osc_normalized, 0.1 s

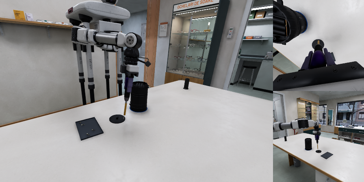R 756 -216 173, -4 -11 -99, 95 -32 0, 35. Base. Camera 1242 -581 377, -71 62 -34, 65 76 3

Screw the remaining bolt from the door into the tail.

[0.001, -0.005, -0.011, 0.000, 0.000, 0.000, 0.54, 0.000, 0.000, 0.000]
